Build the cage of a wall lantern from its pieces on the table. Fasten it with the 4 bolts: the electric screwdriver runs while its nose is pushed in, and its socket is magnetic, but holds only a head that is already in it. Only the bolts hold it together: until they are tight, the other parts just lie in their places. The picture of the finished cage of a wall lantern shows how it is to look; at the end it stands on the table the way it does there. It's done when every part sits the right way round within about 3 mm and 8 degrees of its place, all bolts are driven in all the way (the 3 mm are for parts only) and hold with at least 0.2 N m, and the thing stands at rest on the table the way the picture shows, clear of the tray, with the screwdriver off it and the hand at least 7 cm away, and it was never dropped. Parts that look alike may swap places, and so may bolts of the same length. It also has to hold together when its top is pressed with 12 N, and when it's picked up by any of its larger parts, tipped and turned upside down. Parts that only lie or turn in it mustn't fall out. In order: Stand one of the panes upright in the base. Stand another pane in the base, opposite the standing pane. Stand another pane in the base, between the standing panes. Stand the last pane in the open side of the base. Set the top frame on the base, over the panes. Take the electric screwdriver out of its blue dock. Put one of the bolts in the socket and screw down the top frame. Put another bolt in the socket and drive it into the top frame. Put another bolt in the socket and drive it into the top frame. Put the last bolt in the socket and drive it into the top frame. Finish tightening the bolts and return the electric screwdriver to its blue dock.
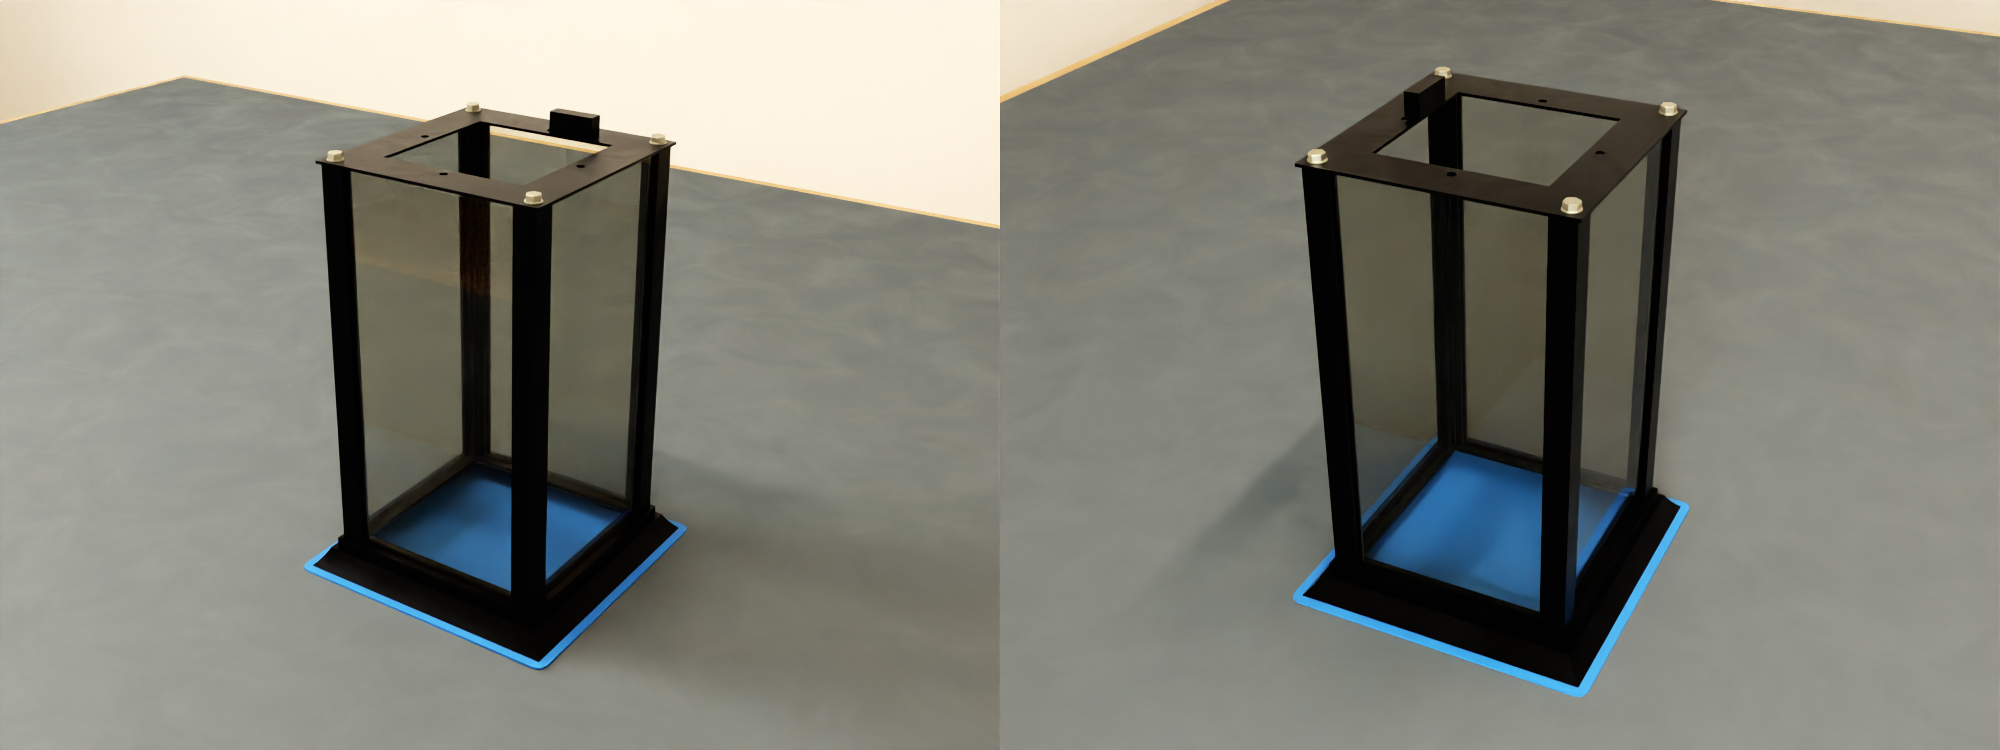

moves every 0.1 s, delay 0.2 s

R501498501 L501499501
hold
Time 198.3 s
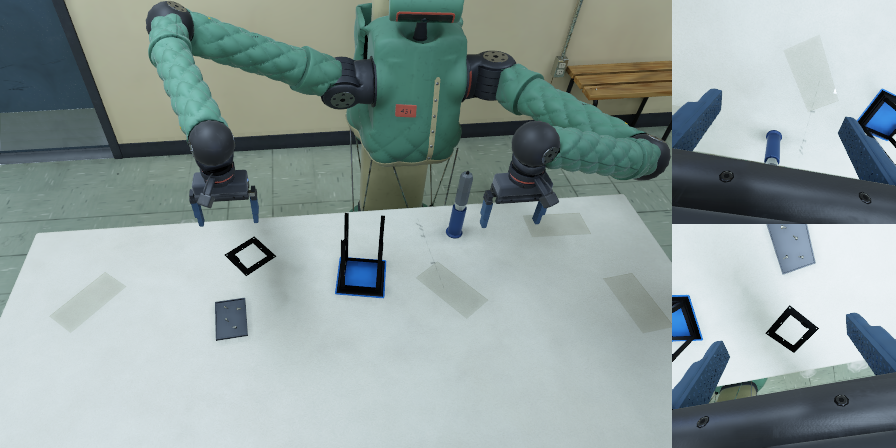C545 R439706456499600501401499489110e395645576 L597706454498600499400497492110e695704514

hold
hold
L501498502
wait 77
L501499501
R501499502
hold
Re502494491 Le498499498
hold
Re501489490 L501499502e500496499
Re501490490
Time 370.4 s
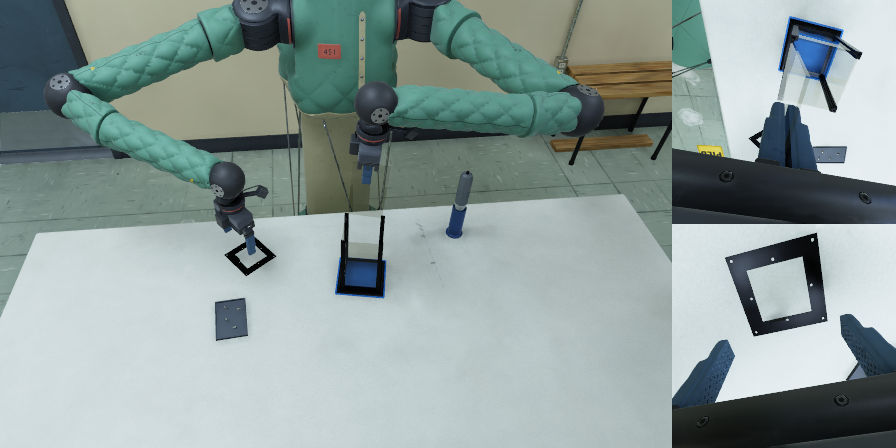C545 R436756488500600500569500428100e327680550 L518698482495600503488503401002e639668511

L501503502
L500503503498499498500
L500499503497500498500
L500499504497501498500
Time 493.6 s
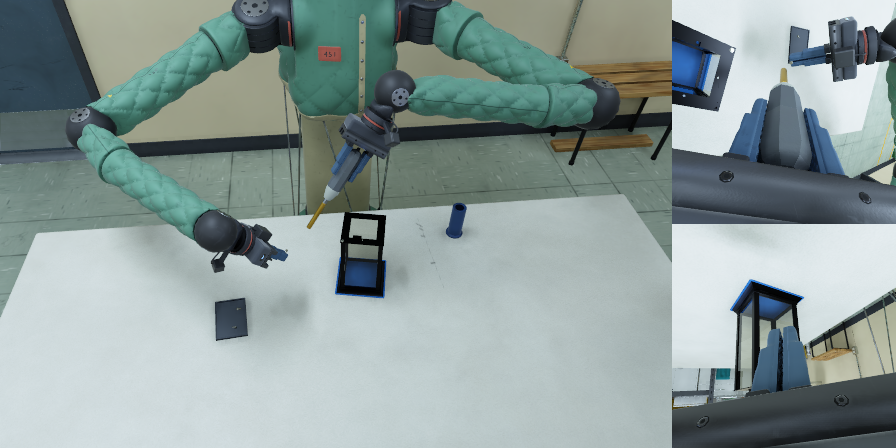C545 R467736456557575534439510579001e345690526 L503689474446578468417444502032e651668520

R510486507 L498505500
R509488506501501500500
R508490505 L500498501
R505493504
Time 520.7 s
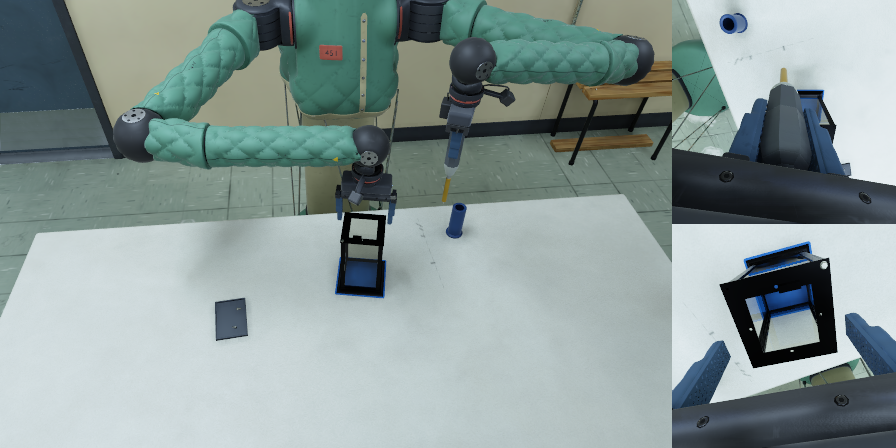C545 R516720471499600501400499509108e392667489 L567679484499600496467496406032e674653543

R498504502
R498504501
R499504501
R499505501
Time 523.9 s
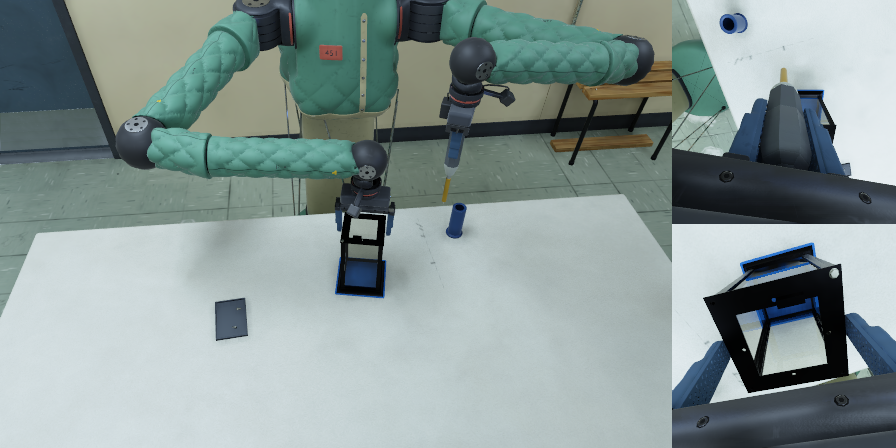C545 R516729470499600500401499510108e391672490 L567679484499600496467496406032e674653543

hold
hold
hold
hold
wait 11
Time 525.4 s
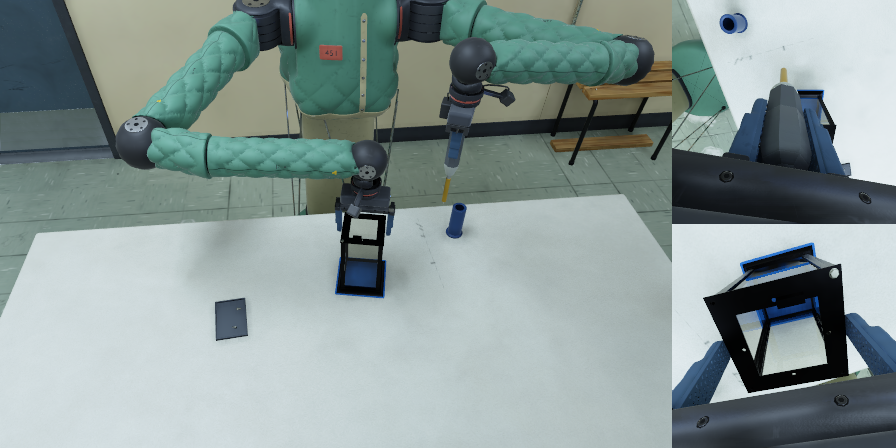C545 R516729470499600500401499510108e391672490 L567679484499600496467496406032e674653543

hold
hold
hold
hold
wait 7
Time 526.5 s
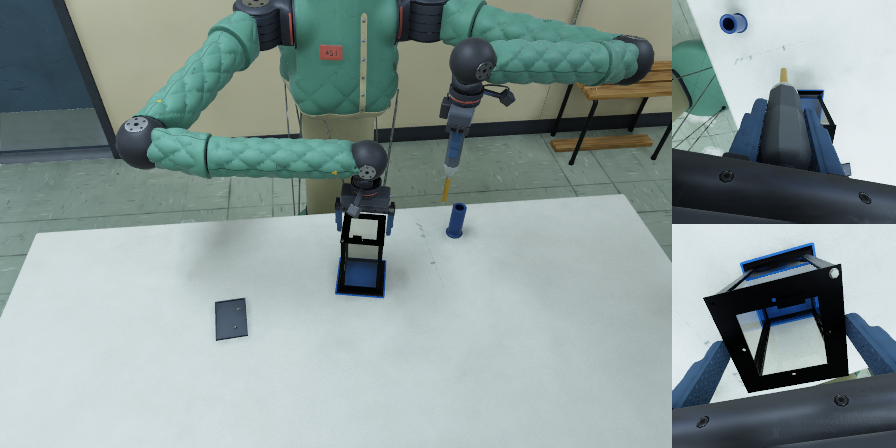C545 R516729470499600500401499510108e391672490 L567679484499600496467496406032e674653543

hold
hold
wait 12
R498499501500500500481
hold
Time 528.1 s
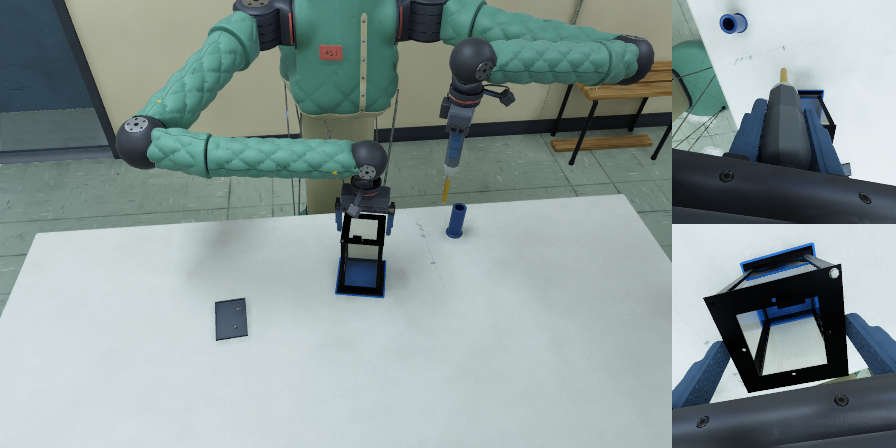C545 R516729470499600500401499510108e391672490 L567679484499600496467496406032e674653543

hold
hold
hold
hold
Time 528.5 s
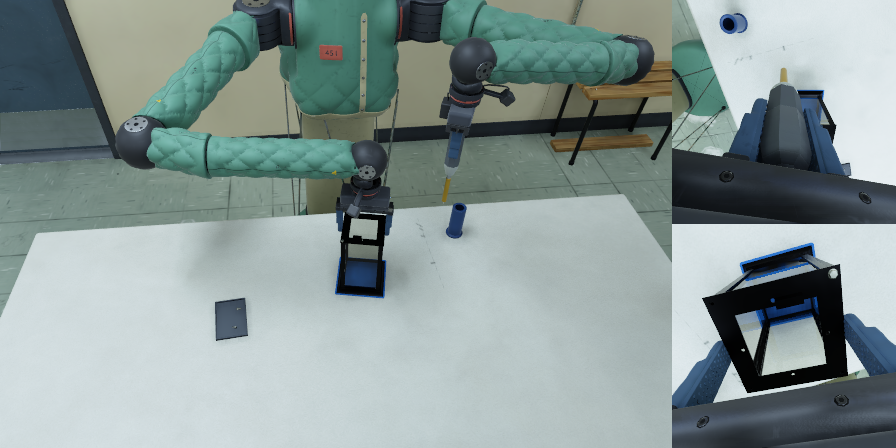C545 R516729470499600500401499510103e391672490 L567679484499600496467496406032e674653543

hold
hold
hold
hold
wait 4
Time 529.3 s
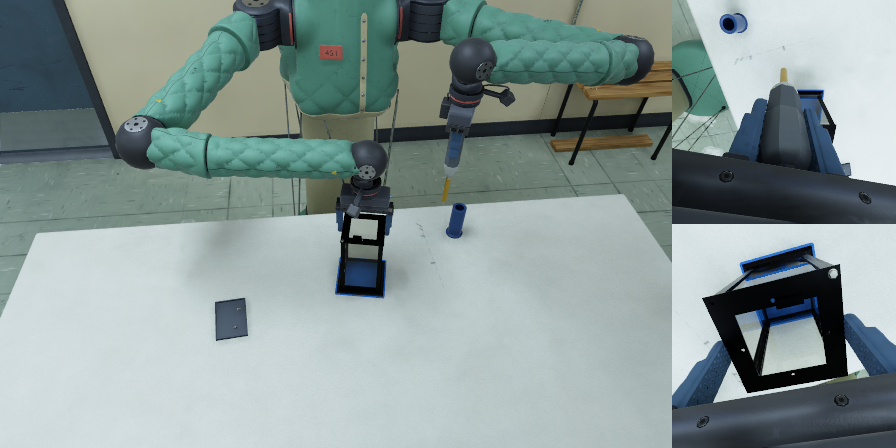C545 R516729470499600500401499510103e391673490 L567679484499600496467496406032e674653543

hold
hold
hold
hold
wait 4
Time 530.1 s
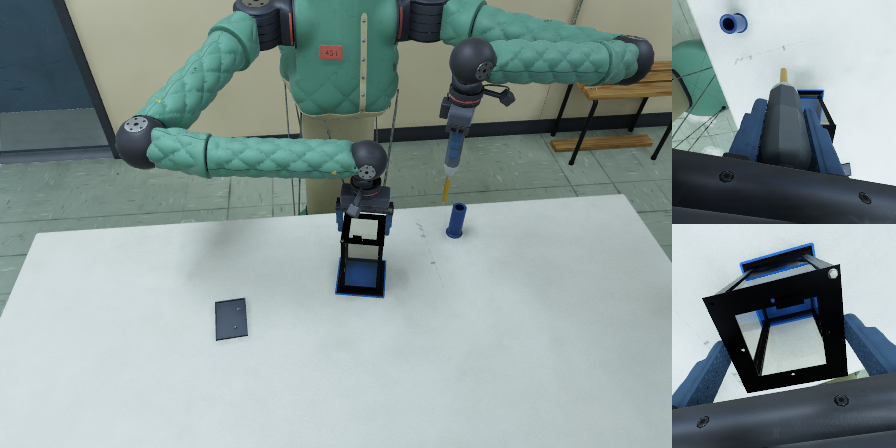C545 R516729470499600500401499510103e391673490 L567679484499600496467496406032e674653543

hold
hold
hold
hold
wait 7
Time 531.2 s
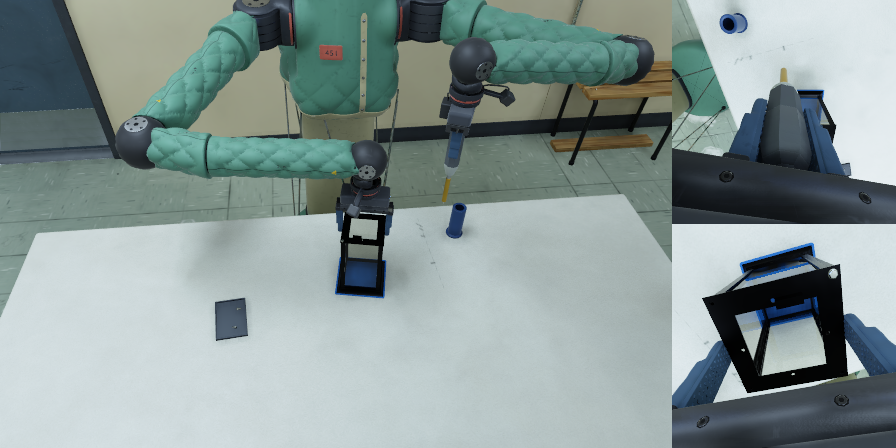C545 R516729470499600500401499510103e391673490 L567679484499600496467496406032e674653543

R499499502500499500500
R498499502
R498499502500498500500
hold
hold
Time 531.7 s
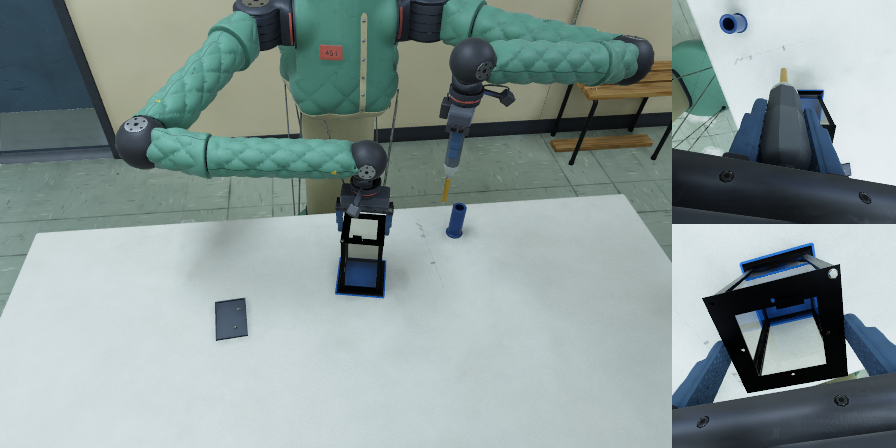C545 R516729470499600500400499510103e391673490 L567679484499600496467496406032e674653543

hold
hold
hold
hold
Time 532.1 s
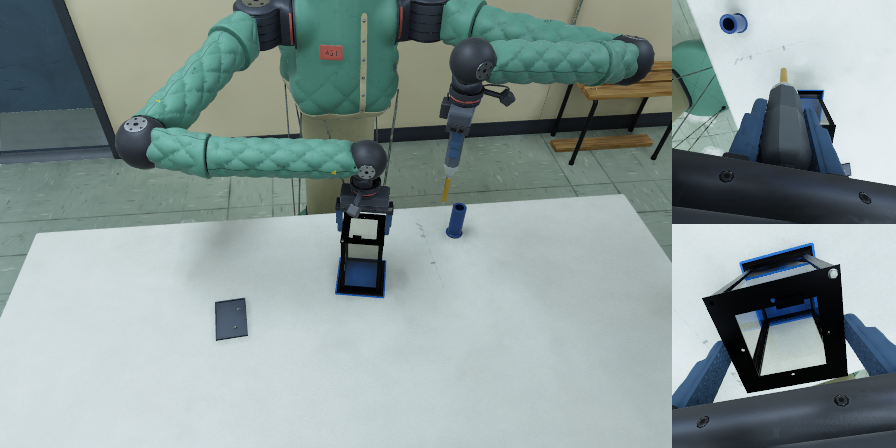C545 R515729470499600500400499509103e391673490 L567679484499600496467496406032e674653543

hold
hold
hold
hold
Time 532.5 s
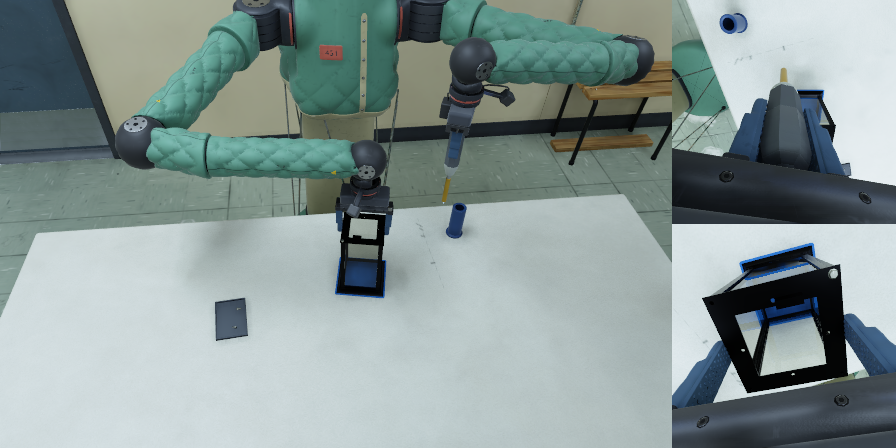C545 R515729470499600500400499509103e391673490 L567679484499600496467496406032e674653543

hold
hold
hold
hold
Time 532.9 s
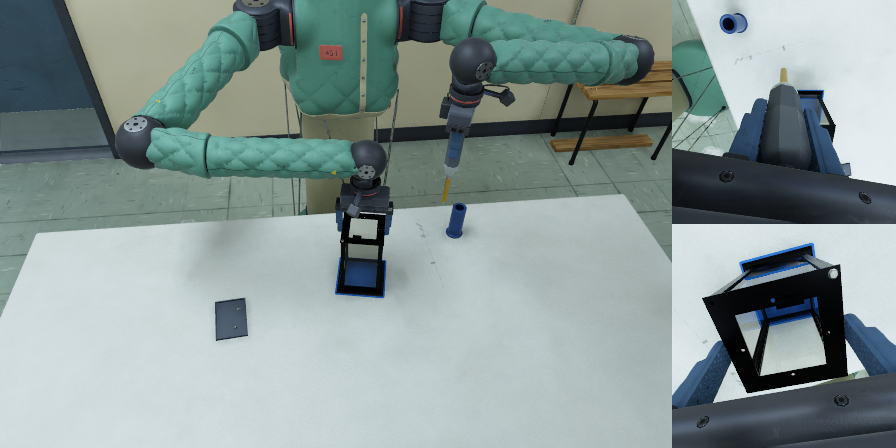C545 R515729470499600500400499509103e391673490 L567679484499600496467496406032e674653543

hold
hold
hold
hold
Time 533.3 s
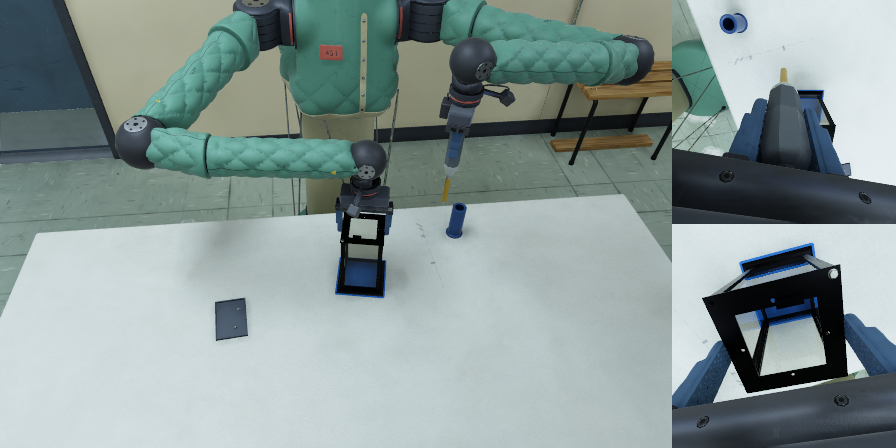C545 R515729470499600500400499509103e391673490 L567679484499600496467496406032e674653543

hold
hold
hold
hold
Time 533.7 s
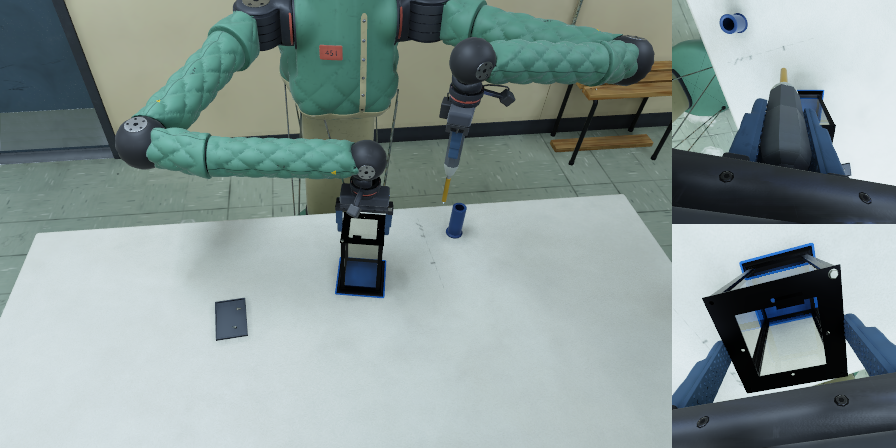C545 R515729470499600500400499509103e391673490 L567679484499600496467496406032e674653543

hold
hold
hold
hold
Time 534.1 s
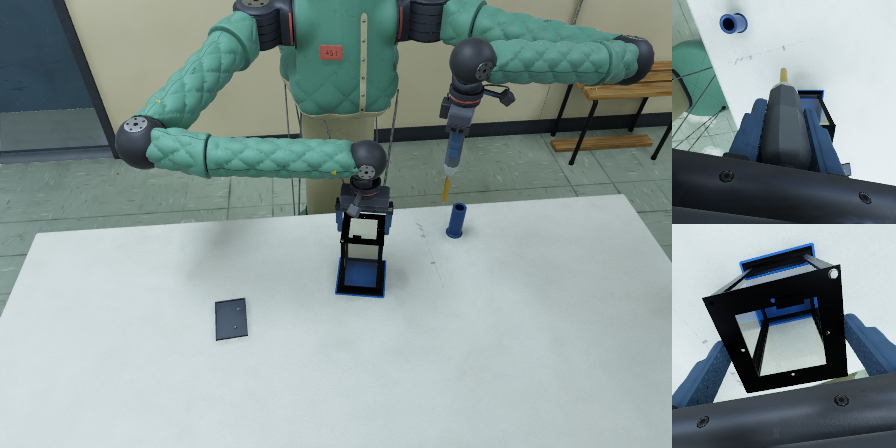C545 R515729470499600500400499509103e391673490 L567679484499600496467496406032e674653543

hold
hold
hold
hold
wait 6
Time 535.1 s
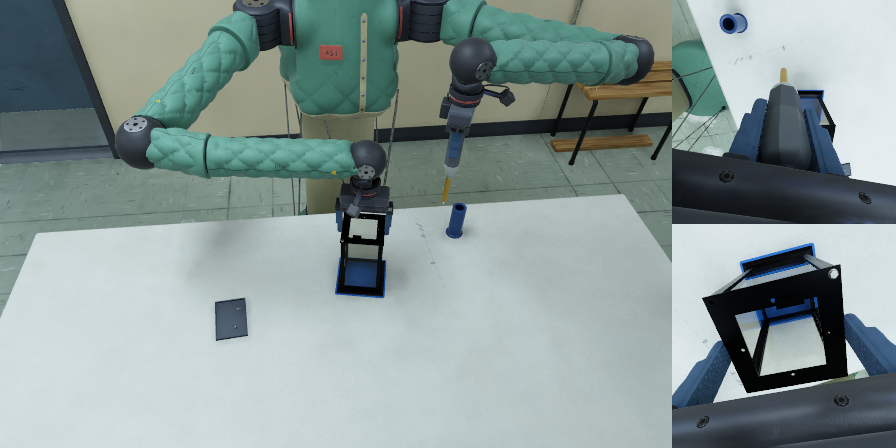C545 R515729470500600500400500508103e391673490 L567679484499600496467496406032e674653543

hold
hold
hold
hold
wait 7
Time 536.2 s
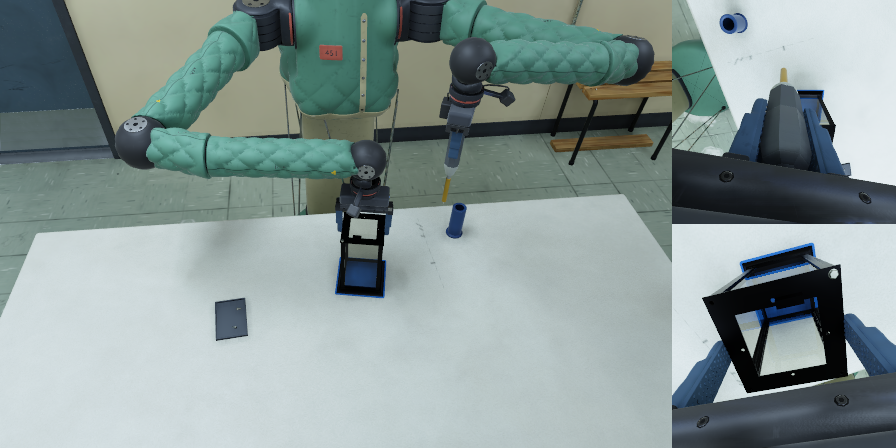C545 R515729470500600500400500508103e391673490 L567679484499600496467496406032e674653543

hold
hold
hold
hold
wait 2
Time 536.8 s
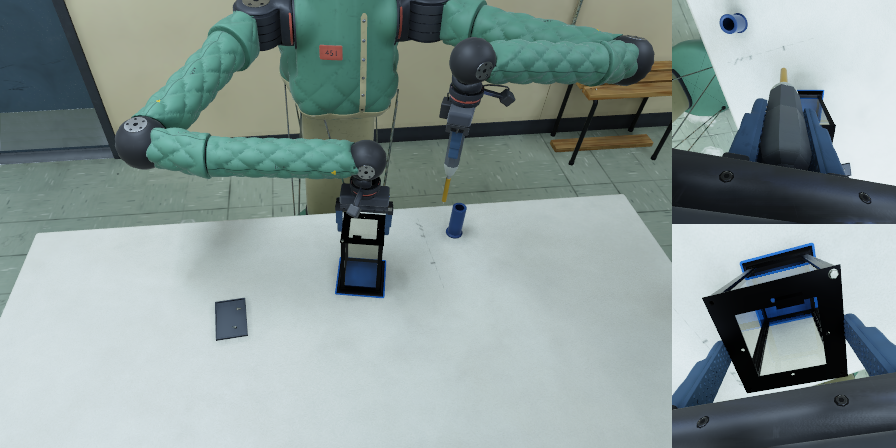C545 R515729470500600500400500508103e391673490 L567679484499600496467496406032e674653543

hold
hold
R499499501500500500514
hold
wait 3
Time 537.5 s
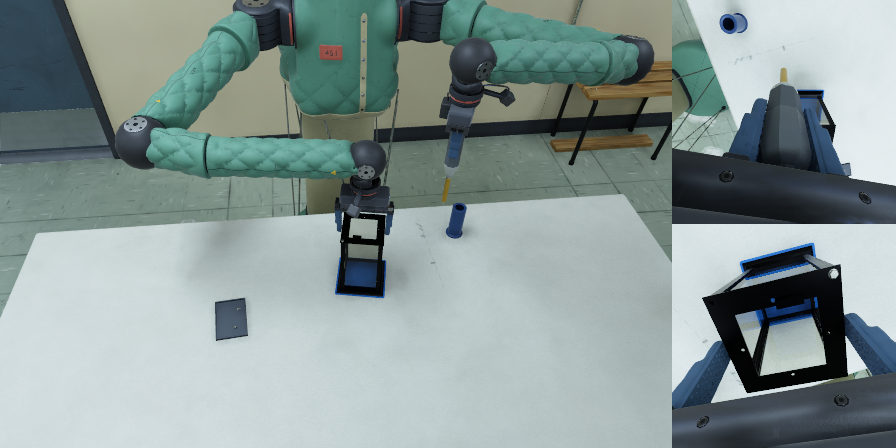C545 R515729470500600500400500508110e391673490 L567679484499600496467496406032e674653543

hold
hold
hold
hold
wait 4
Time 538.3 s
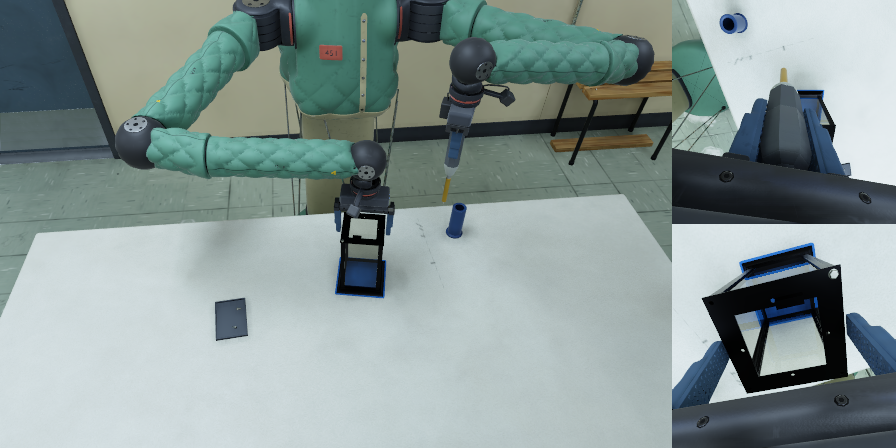C545 R515729470500600501400499508110e391673490 L567679484499600496467496406032e674653543

hold
hold
hold
hold
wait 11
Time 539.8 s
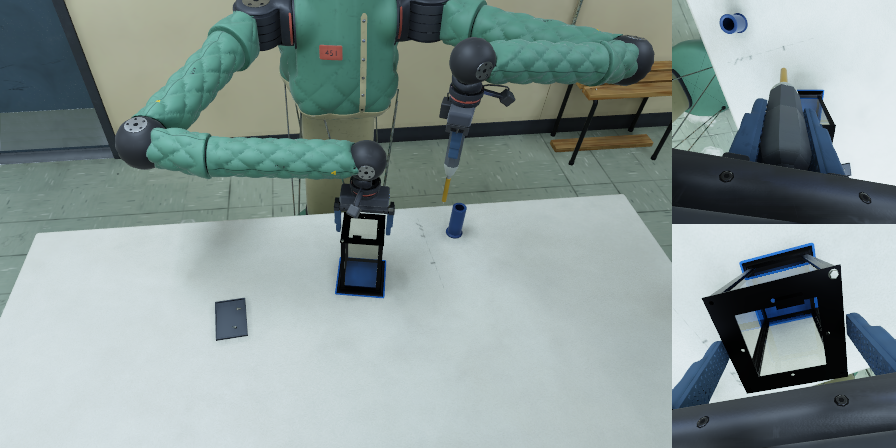C545 R515729470500600501400499508110e391673490 L567679484499600496467496406032e674653543

hold
hold
hold
hold
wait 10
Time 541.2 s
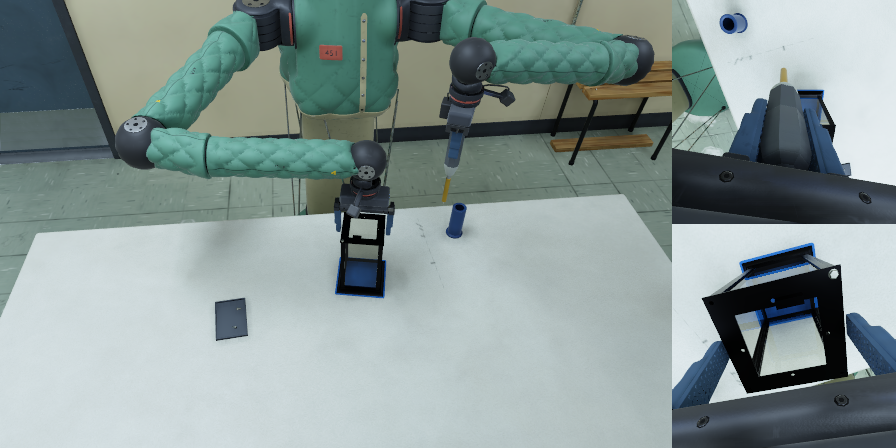C545 R515729470500600501400499508110e391673490 L567679484499600496467496406032e674653543

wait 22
R499497501
R499495502
R499489502
R499481501
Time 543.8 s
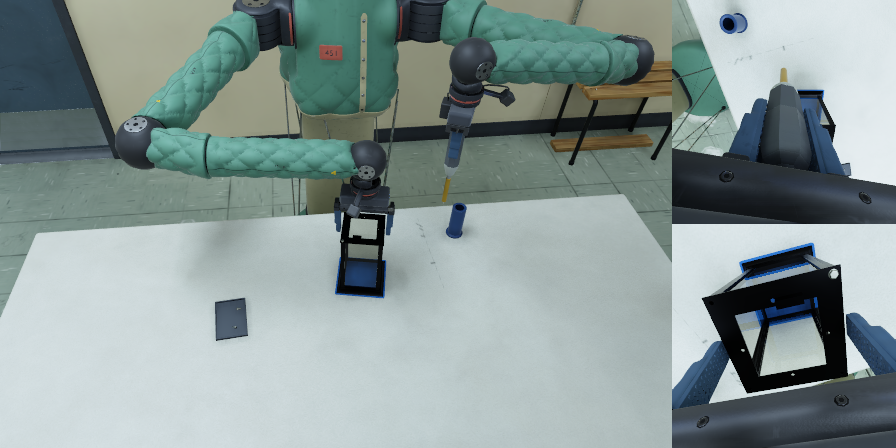C545 R515729470500600501400499508110e391673490 L567679484499600496467496406032e674653543

R498471500 L498495501
R497465500500501500492e501484498 L497493501
R490467497500505500500 L490490500e492498490
R482476494500509500478 L481487500
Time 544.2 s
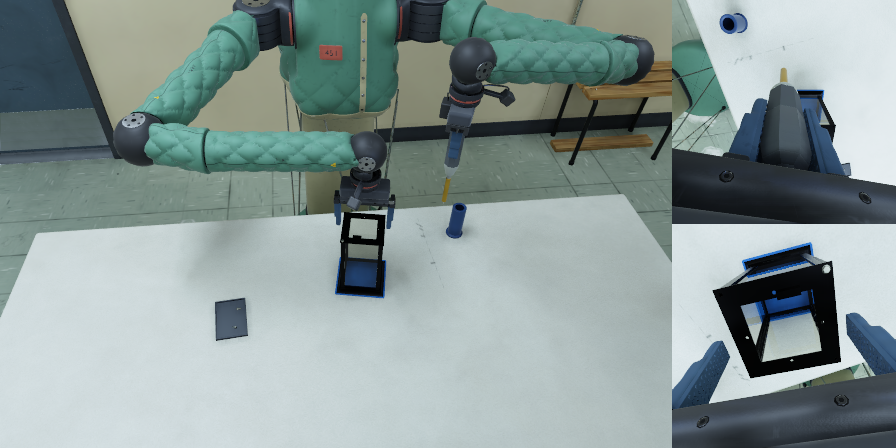C545 R515722470500600500400499508110e391669490 L567678484499600496467496406032e674652543

R472488488500515500500 L468486499
R464504485500520500485 L458494499
R461513482500523500500 L454499497
R460516482500524500485 L454504497e467499467
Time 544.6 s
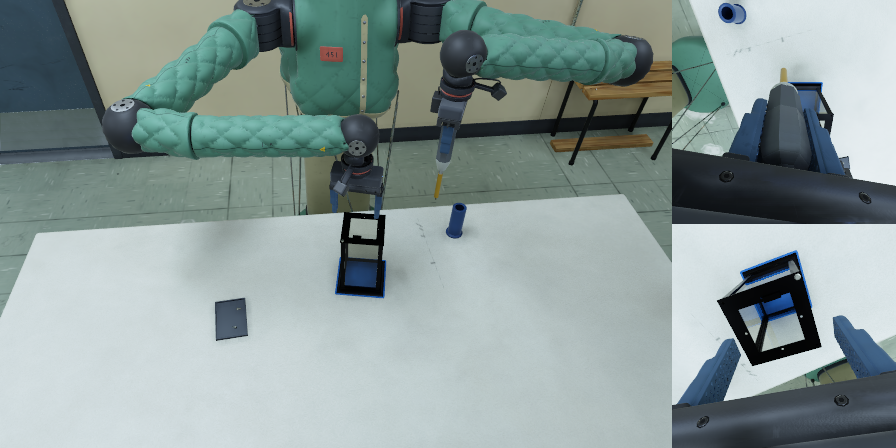C545 R508712468499600500402499522088e385663492 L560675484499600496467496406032e668650537

R460519482500524500500 L456510498
R459519481500525500485 L459514499
R458521481500524500500e475511517 L468517500
R459523482500524500487 L480518500
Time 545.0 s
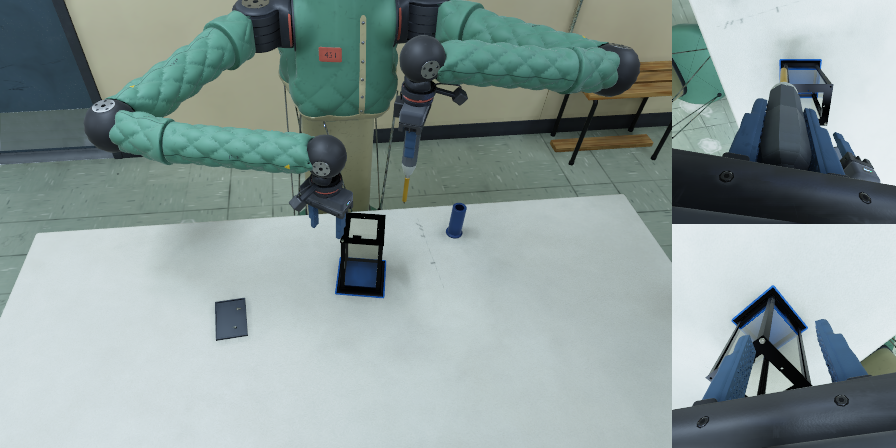C545 R491719460500600501416499554058e372667500 L540677482500600497467497406032e655649524

R460524482499524500500 L491513501
R463524483499522500490 L498505501
R464526483500522501500e487511512 L501501502
R464527483500522501497
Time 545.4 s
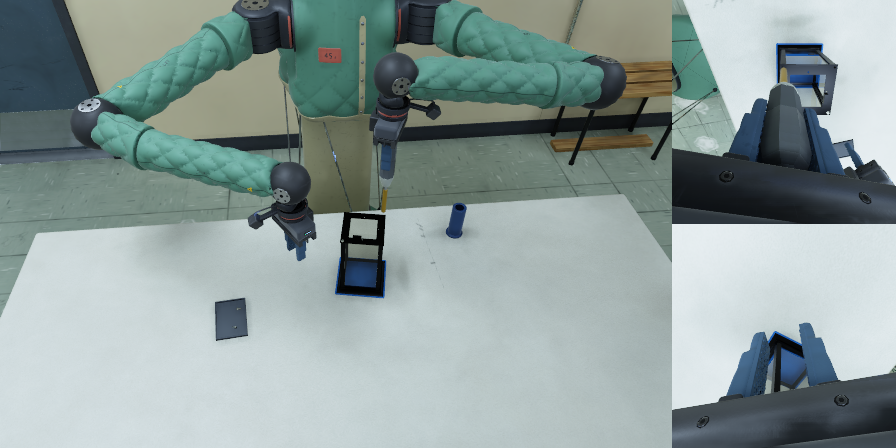C545 R473730451501600501441500581029e360672508 L530685482500600496467496406032e648653517

R464529483500522500500
R464530484500521500500
R464531483499521500500
R466530484499521500500e495511507 L501497501
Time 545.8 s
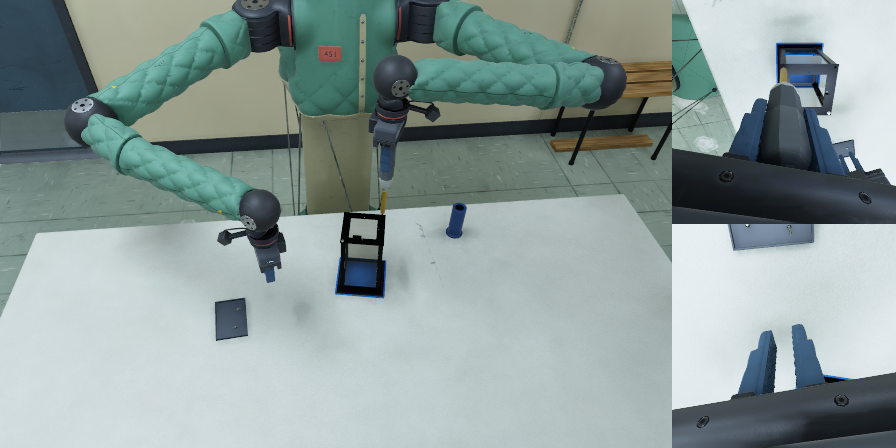C545 R457742444501600501471499596016e353676515 L530686482499600496467496406032e648653517

R469529486500519500500
R472525487499517501500
R476522489499515501500
R481517490499512500500
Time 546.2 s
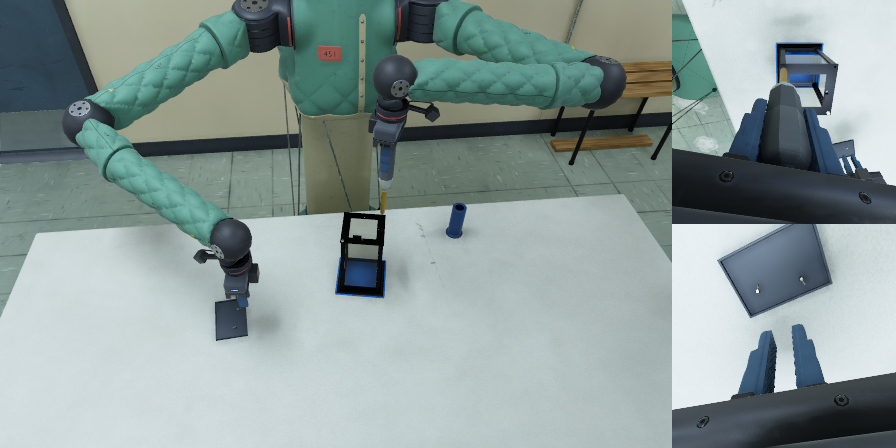C545 R443754438501600501498499600016e349681520 L530686482499600496467496406032e648652517

R487513494500509500500
R492507497500506500500
R497502499
hold
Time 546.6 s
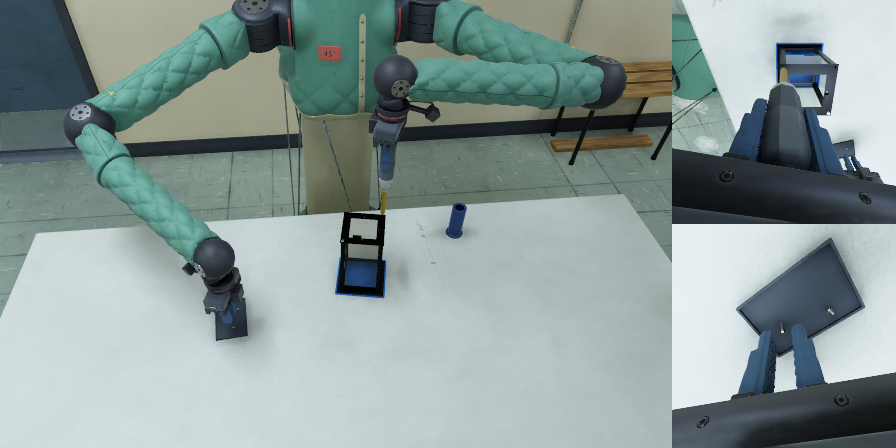C545 R433765433501600501520499598016e347684522 L530686482499600496467496406032e648653517

hold
hold
hold
hold
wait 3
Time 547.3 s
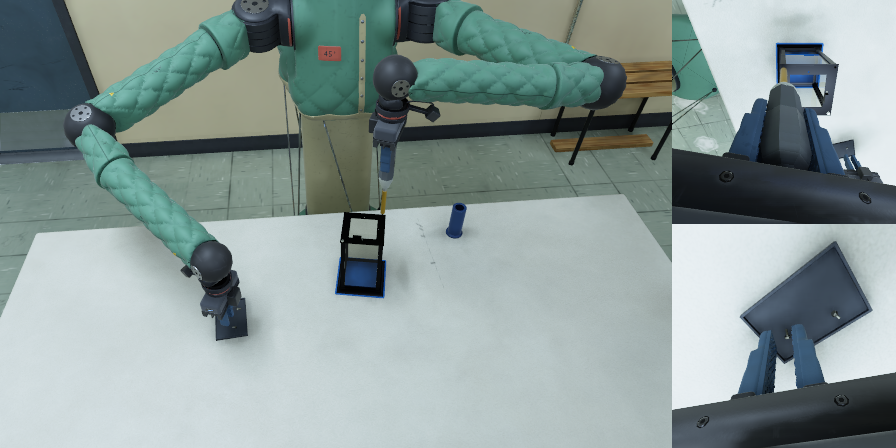C545 R432766433501600500522499598016e347685523 L530686482499600496467496406032e648653517

hold
hold
hold
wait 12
L502499502
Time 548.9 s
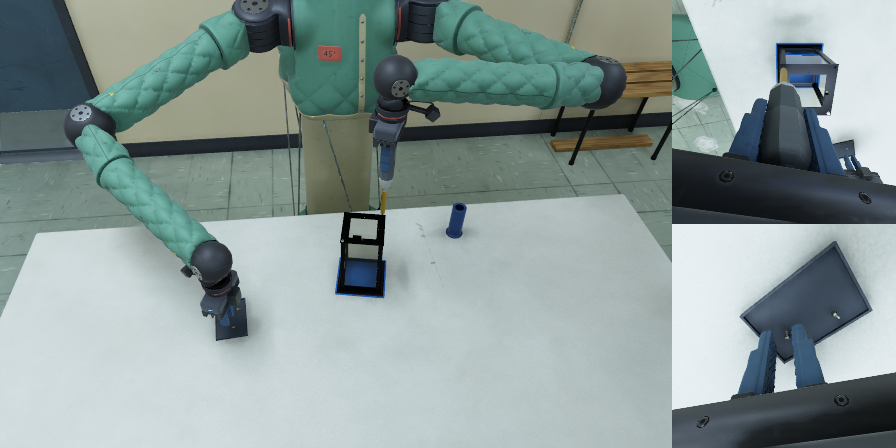C545 R432766433501600500522499598016e347685523 L530686482499600496467496406032e648653517

L503500502
L502501502
L501500502
L501499502
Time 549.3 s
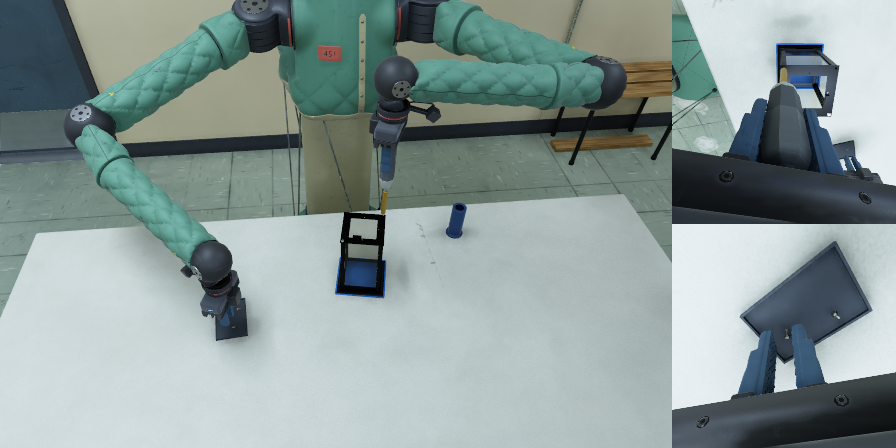C545 R432766433501600500522499598016e347685523 L531687482499600496467496406032e649653518

L501499501
L501499501
L501499501
hold
